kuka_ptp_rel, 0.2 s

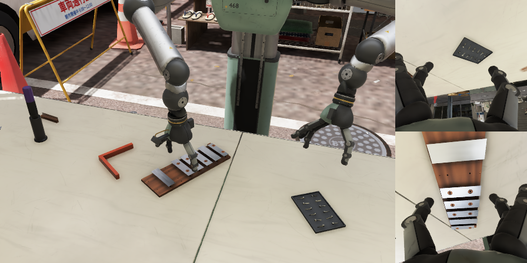R joints 85 16 -113 69 -66 8 -93, 583 -110 58, -6 4 -100, -54 -84 0, 112, tips 0 -65 145, 23 102 129, 0 64 146, -23 98 133. L joints 82 74 -99 117 -51 -18 3, 524 329 142, 40 -15 -91, 52 85 9, 111, tips 0 66 145, 23 -103 129, 0 -63 147, -23 -102 129. Torso joints 766. Base. Camera 1493 218 808, -80 -24 -56, -29 96 1

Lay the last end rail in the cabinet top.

R: PTP_REL {A1 0.46, A2 0.25, A3 0.29, A4 0.66, A5 -0.45, A6 0.03, A7 0.30}
R: GRIP(111.7)
R: SET_ring({ring_x 0.0, ring_y 1.1, ring_z -1.0})
L: GRIP(111.5)
